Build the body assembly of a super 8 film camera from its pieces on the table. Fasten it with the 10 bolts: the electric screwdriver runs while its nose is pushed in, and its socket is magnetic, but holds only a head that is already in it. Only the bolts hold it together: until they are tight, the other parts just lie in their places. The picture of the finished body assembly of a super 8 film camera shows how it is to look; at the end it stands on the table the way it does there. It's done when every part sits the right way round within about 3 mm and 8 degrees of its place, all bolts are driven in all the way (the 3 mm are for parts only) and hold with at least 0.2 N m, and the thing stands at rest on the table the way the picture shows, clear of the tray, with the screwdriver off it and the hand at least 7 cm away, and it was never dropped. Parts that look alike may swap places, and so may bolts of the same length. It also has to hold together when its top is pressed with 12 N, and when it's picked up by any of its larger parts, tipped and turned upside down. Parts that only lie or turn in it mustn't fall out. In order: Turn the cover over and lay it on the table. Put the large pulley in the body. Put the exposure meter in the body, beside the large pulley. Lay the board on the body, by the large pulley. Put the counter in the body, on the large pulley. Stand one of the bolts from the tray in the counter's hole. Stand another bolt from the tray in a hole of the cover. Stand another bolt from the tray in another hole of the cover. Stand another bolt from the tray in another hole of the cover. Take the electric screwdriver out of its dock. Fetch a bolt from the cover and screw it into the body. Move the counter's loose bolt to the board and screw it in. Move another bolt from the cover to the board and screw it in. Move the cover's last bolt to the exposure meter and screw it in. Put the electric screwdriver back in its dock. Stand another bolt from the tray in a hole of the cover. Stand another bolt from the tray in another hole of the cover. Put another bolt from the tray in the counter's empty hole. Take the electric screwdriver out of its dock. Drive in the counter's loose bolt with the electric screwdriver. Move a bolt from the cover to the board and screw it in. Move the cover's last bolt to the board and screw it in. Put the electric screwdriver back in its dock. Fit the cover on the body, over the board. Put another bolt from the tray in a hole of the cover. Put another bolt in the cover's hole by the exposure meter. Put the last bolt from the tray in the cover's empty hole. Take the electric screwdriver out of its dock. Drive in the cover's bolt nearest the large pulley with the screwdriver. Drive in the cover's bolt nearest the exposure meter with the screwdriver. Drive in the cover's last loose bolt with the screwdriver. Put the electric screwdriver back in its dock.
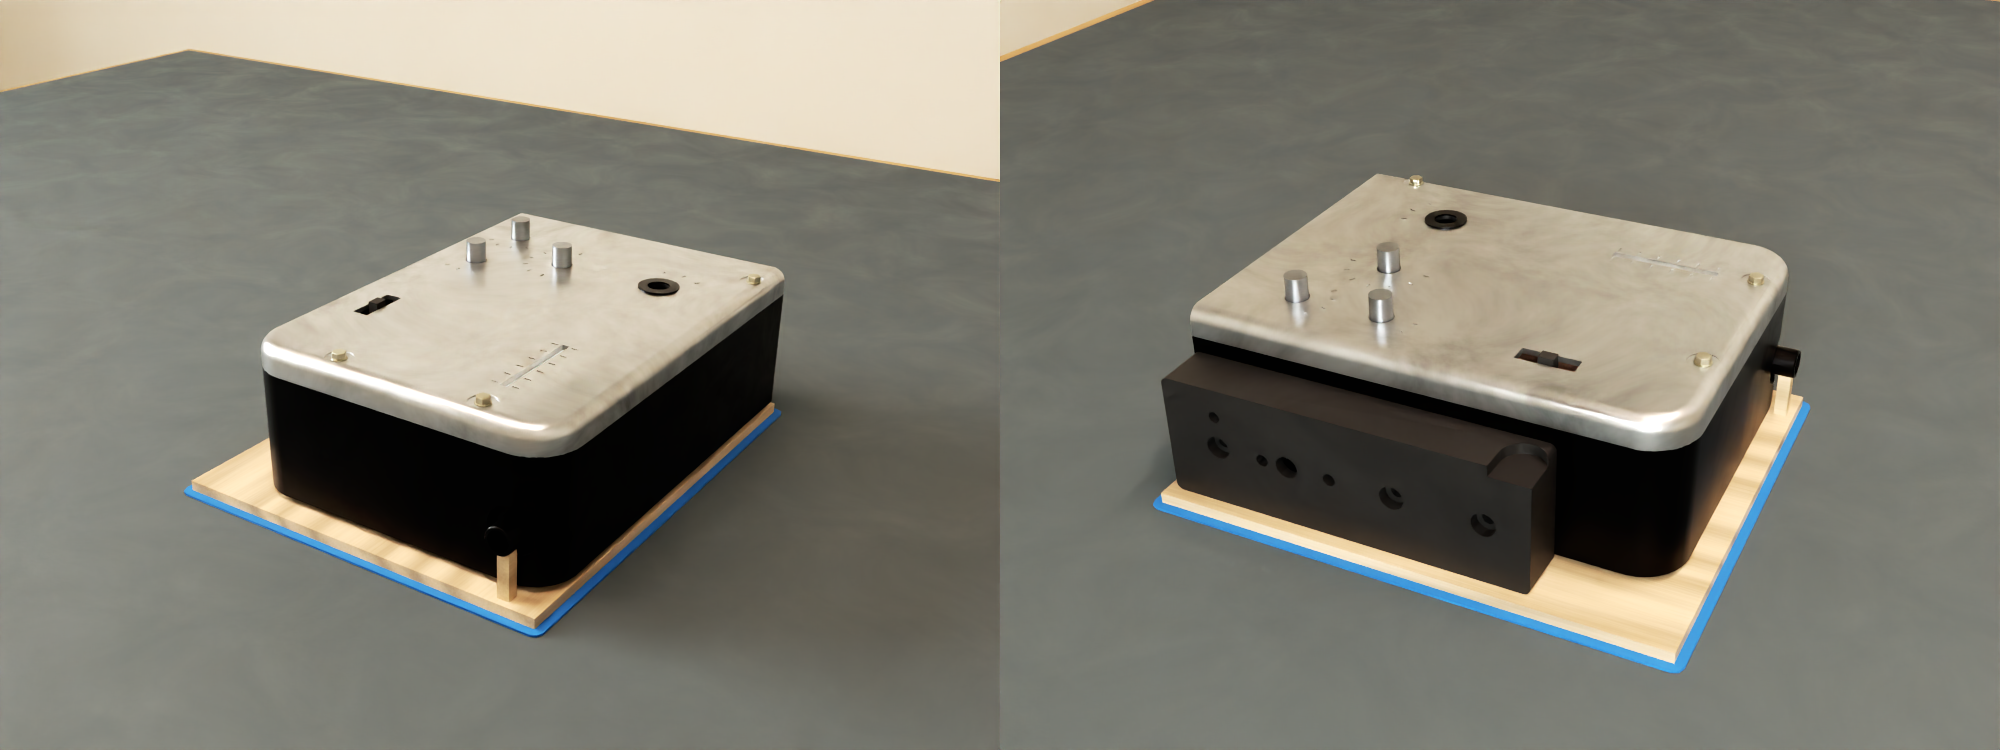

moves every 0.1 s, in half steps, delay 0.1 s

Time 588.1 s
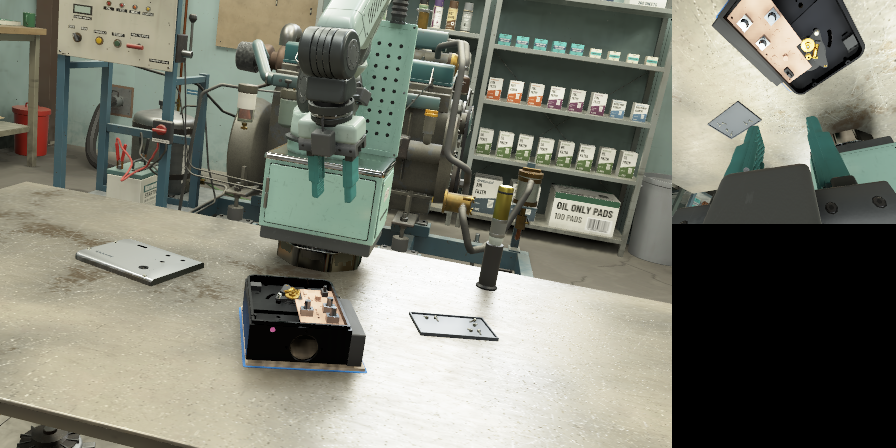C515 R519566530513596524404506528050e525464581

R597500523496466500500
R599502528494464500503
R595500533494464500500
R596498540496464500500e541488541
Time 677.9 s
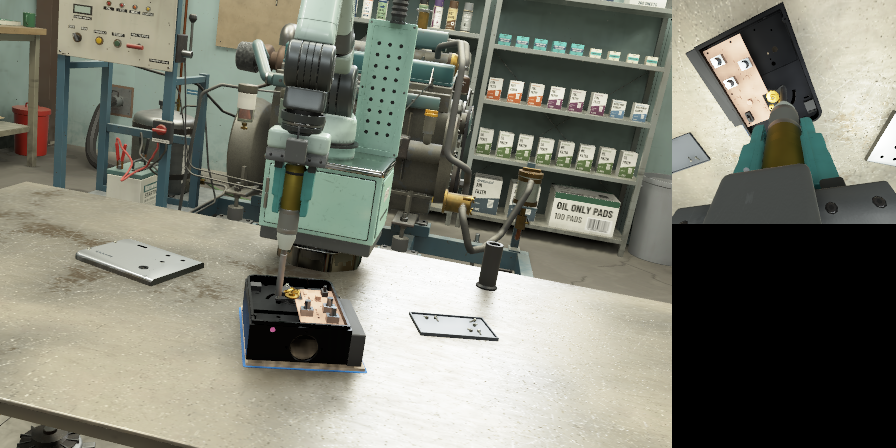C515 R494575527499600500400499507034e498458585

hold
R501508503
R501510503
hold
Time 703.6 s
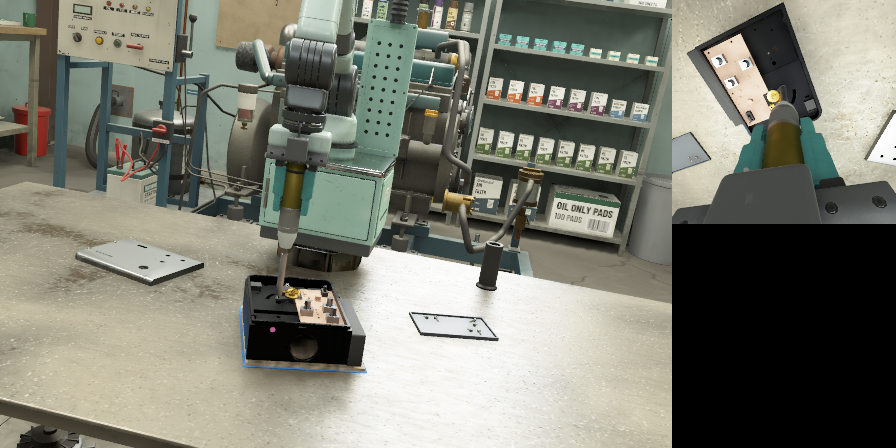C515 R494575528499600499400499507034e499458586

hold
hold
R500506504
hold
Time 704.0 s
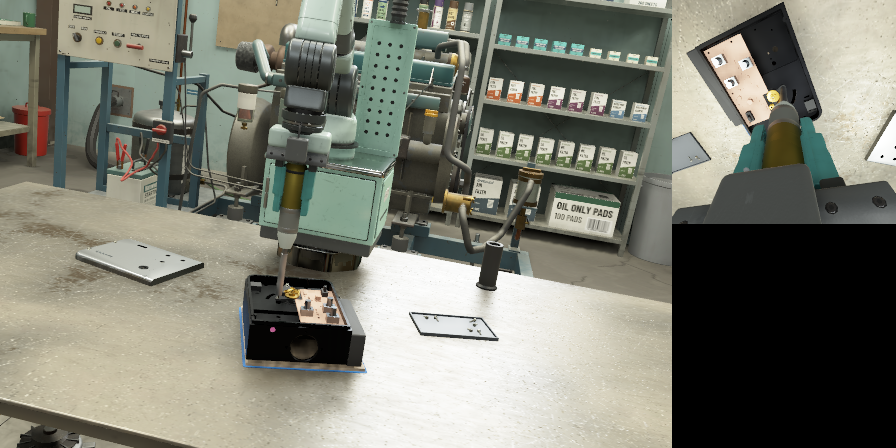C515 R494575528499600499400499507034e499458586

hold
R504506502
hold
hold
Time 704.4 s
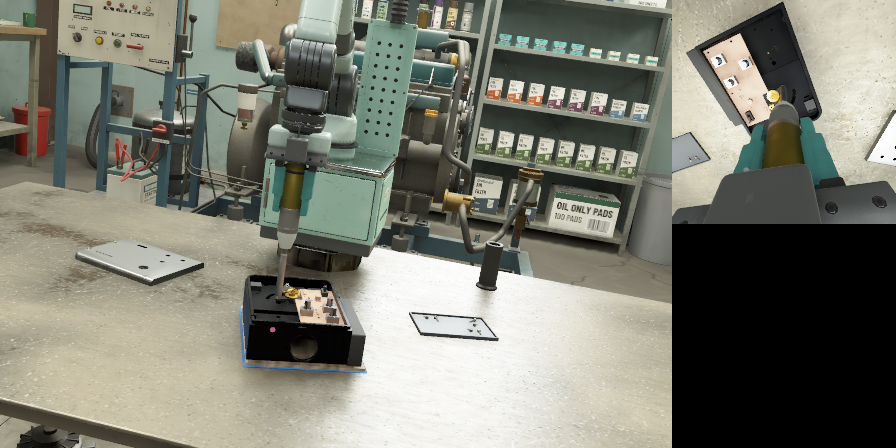C515 R494575528499600499400499507034e499458586

hold
hold
hold
hold
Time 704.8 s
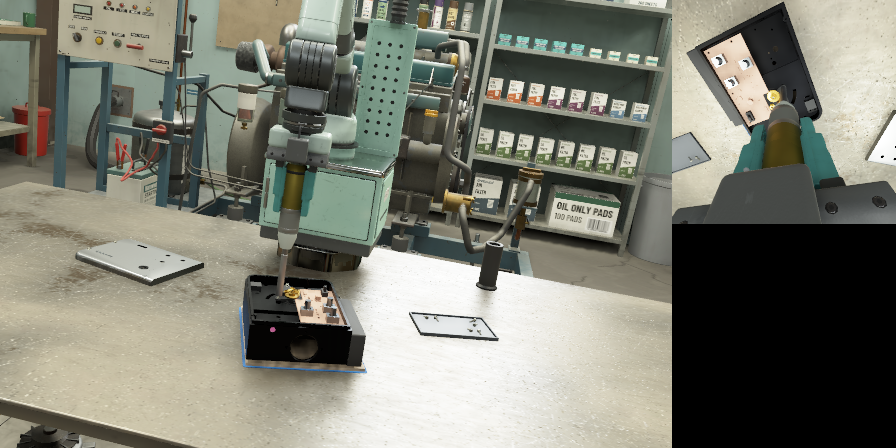C515 R494575527499600499400499507034e499458586

hold
R504504502
hold
hold
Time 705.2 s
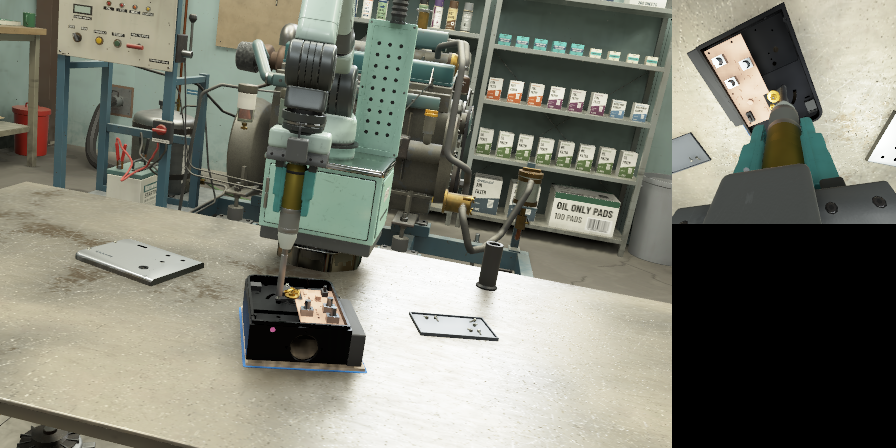C515 R494575528498600499400498507034e499458586

R504506502
R504506502
R505506504502500496500
hold
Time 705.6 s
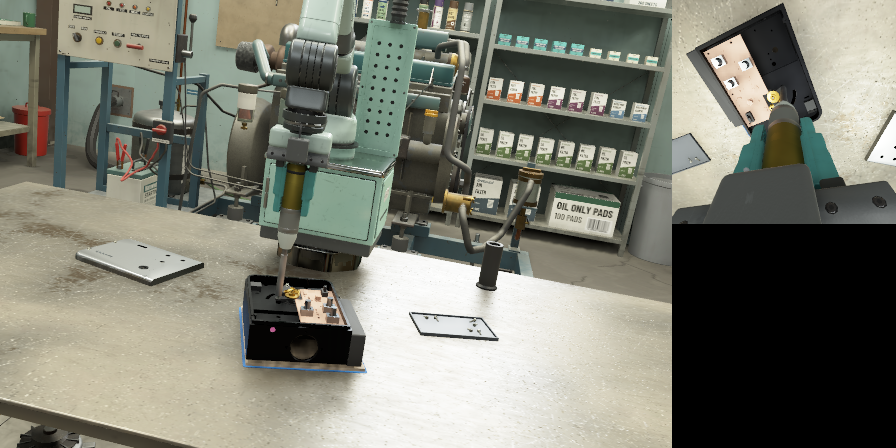C515 R494575528498600499400498507034e499458586

hold
hold
R504506502
hold
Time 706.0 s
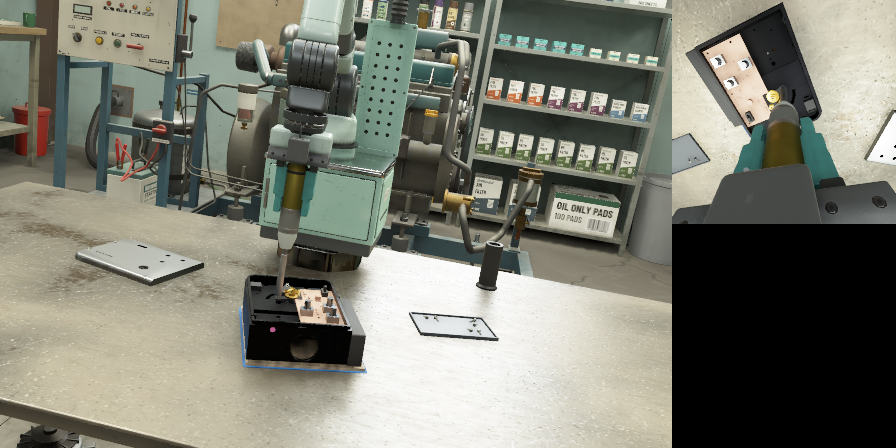C515 R494575528498600499400498507034e499458586

hold
hold
hold
hold
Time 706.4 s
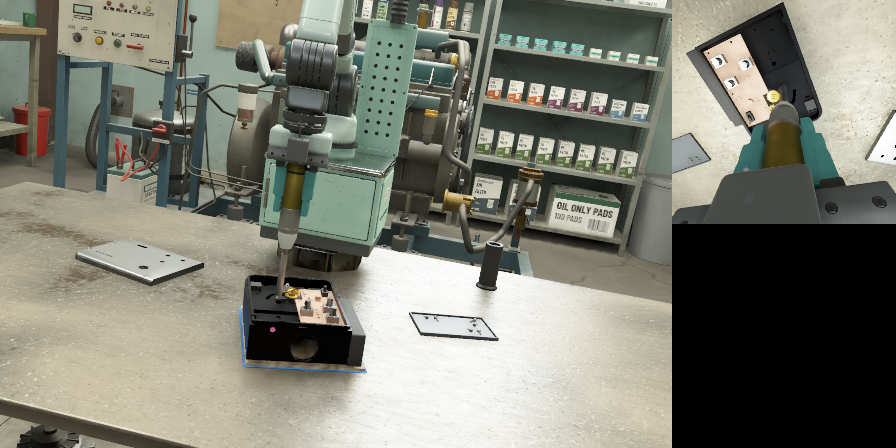C515 R494575527498600499400498507034e499458586

hold
hold
hold
hold
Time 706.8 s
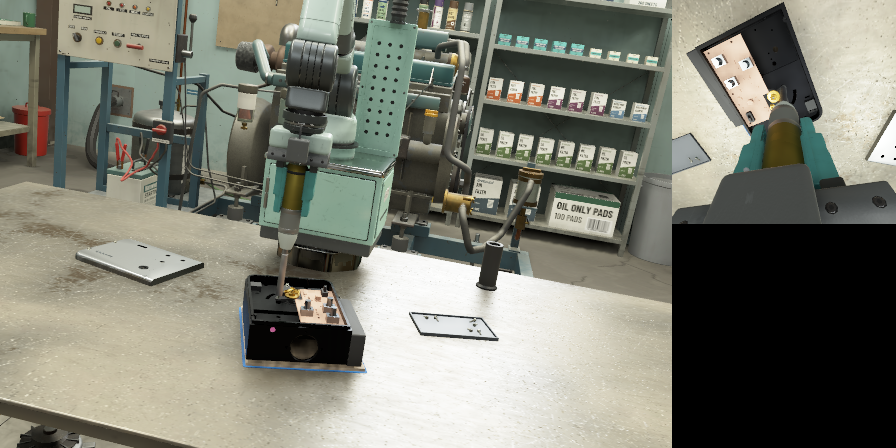C515 R494575527498600499400498507034e499458586

hold
hold
hold
R503504503
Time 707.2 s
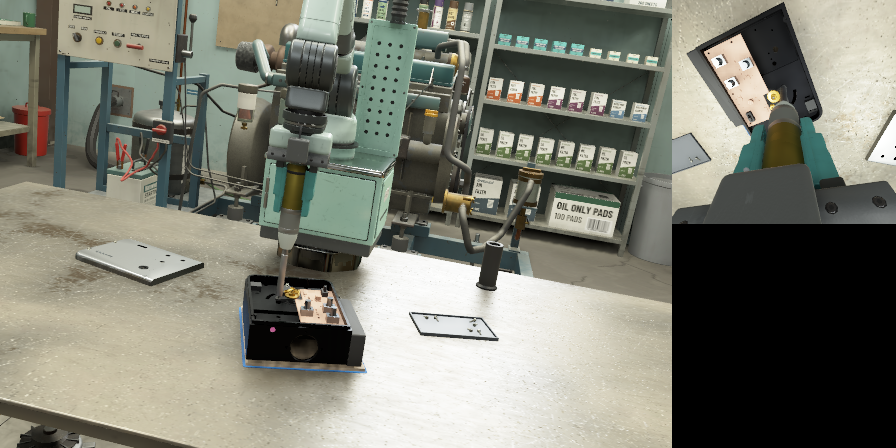C515 R494575527498600499400498507034e499458586

hold
hold
hold
hold
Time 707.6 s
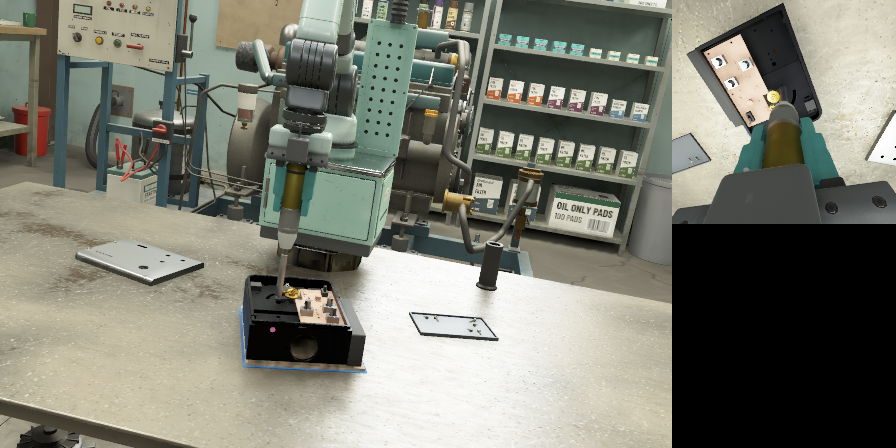C515 R494575528498600499400498507034e499458586

hold
hold
hold
hold
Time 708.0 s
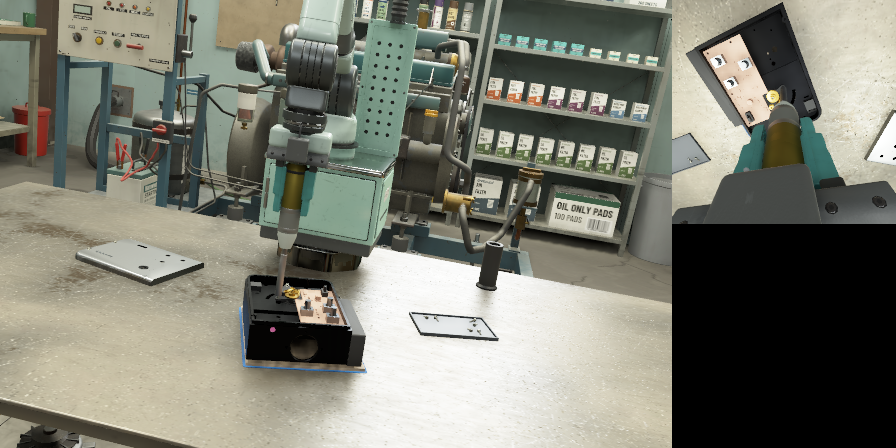C515 R494575528498600499400498507034e499458586

hold
hold
hold
hold
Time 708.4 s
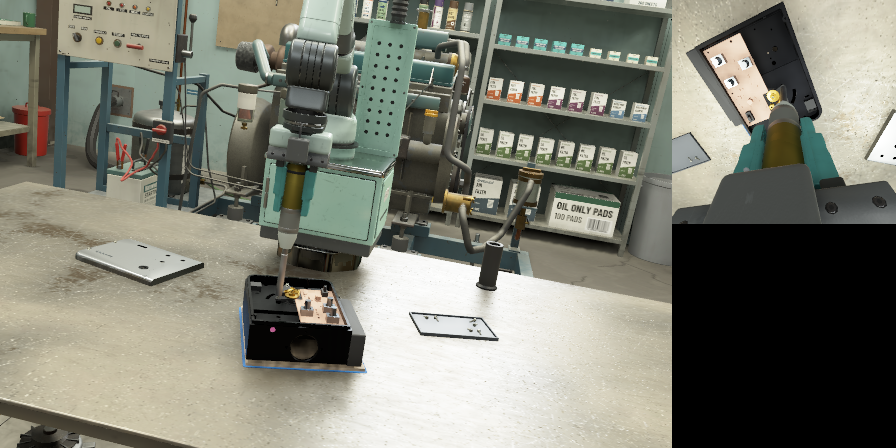C515 R494575528499600499400499507034e499458586

hold
hold
hold
hold
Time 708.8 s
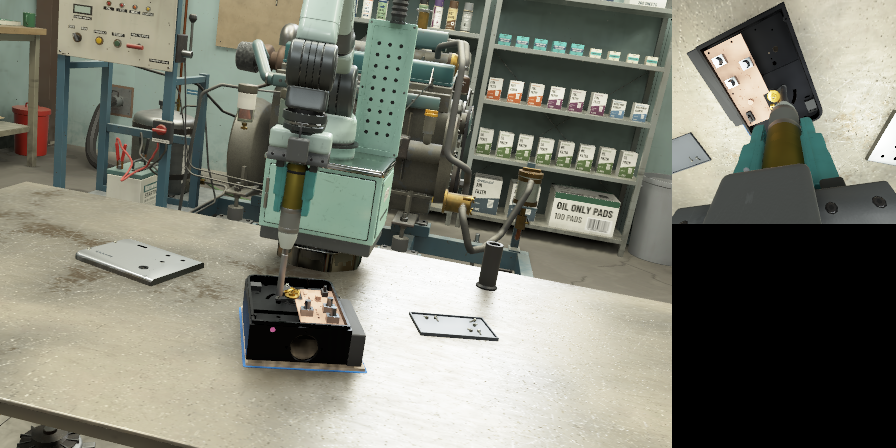C515 R494575527498600499400498507034e499458586

hold
hold
hold
hold
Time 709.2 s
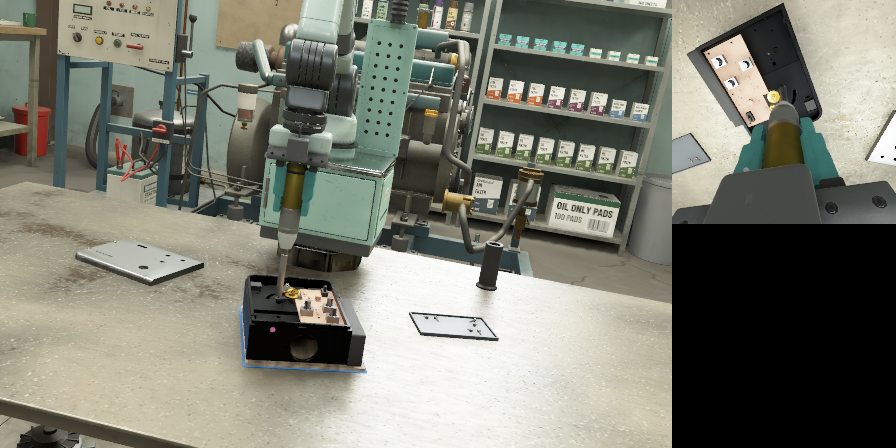C515 R494575528498600499400498507034e499458586

hold
hold
hold
hold
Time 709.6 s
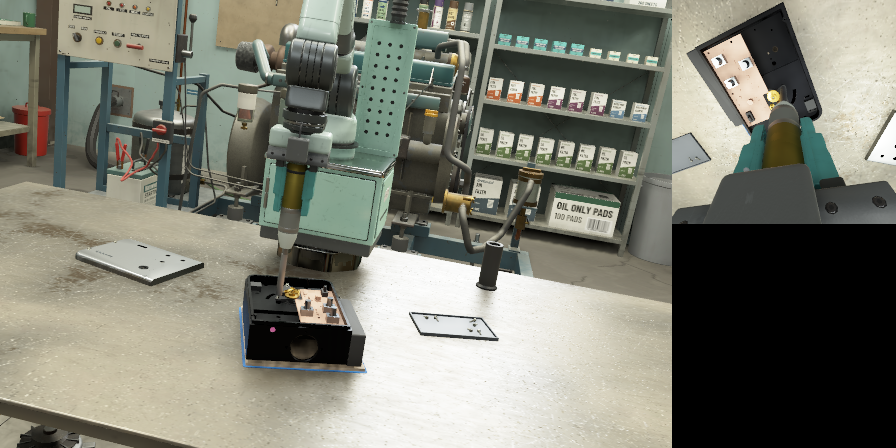C515 R494575528498600499400498507034e499458586

hold
hold
hold
hold
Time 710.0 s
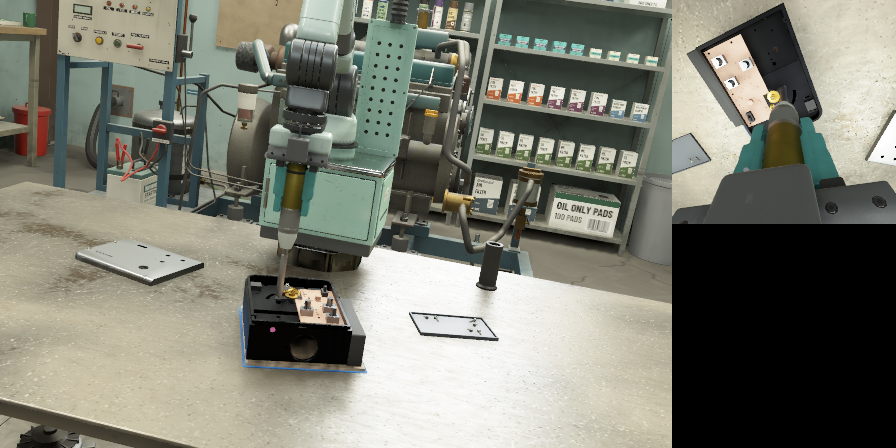C515 R494575527498600499400498507034e499458586

hold
hold
hold
hold
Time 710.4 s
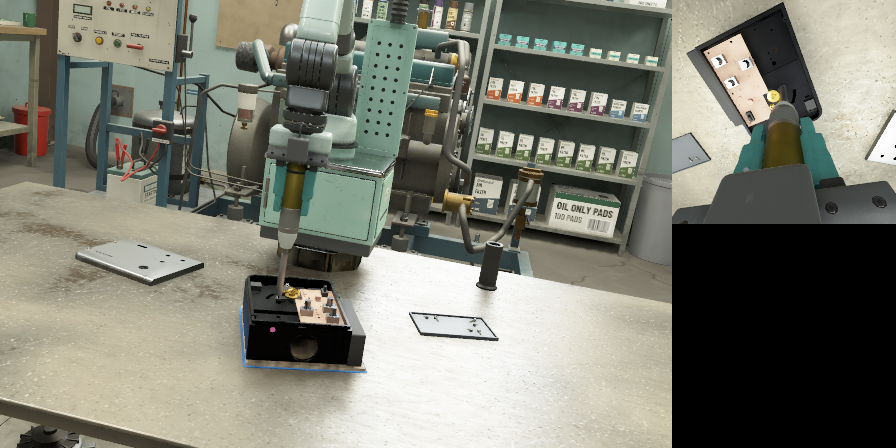C515 R494575528498600499400498507034e499458586

hold
hold
hold
hold
